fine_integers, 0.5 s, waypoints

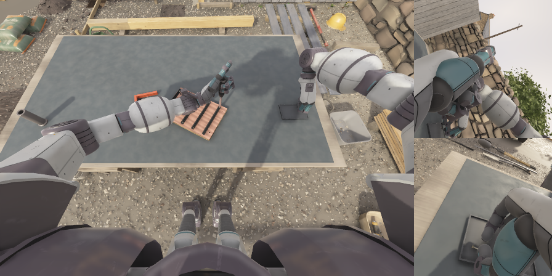R 605 -525 19, 0 -18 -98, -99 14 -2, 0, tips 24 44 133, 27 73 135, 8 54 92. L 567 -132 227, -39 -86 33, -92 38 -8, 0, tips 84 -118 98, 31 -44 81, 7 -42 72. Base. Head 0 68. Camera 130 0 725, 38 0 -93, 0 -100 0
60543,-52520,1871,19723,-22816,2004,0,2407,4355,13302,2709,7270,13499,810,5381,9236,56717,-13219,22692,6677,-11273,10618,0,8422,-11792,9778,3125,-4413,8107,657,-4164,7217,0,0,0,21,11850

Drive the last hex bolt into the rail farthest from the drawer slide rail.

60517,-52505,1923,19856,-22761,2168,33,2411,4423,13317,2708,7260,13490,803,5389,9254,56736,-13522,22407,6722,-11353,10594,0,8343,-11811,9817,3166,-4616,7627,707,-4566,6970,57,43,-2,21,11850
